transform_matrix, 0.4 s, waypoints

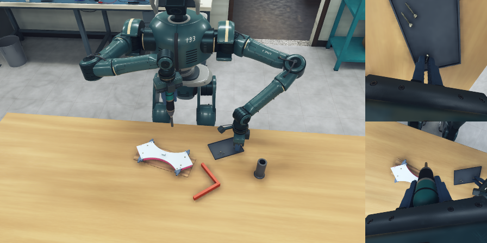R 332 -11 265, -1 0 -100, -48 88 1, 36. L 361 299 15, -1 0 -100, -100 4 1, 9. Base. Camera 1281 192 1123, -69 -11 -72, -12 99 -4
right matrix: -0.878 -0.479 -0.013 0.332 -0.479 0.878 0.003 -0.011 0.010 0.009 -1.000 0.265; gripper: 0.036
left matrix: -0.044 -0.999 -0.006 0.361 -0.999 0.044 0.002 0.299 -0.002 0.006 -1.000 0.015; gripper: 0.009
base: 0.000 0.000 0.000

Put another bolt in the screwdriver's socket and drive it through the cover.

right matrix: -0.878 -0.479 -0.013 0.332 -0.479 0.878 0.005 -0.011 0.009 0.010 -1.000 0.266; gripper: 0.026
left matrix: -0.044 -0.999 -0.007 0.361 -0.999 0.044 0.001 0.299 -0.001 0.007 -1.000 0.015; gripper: 0.006
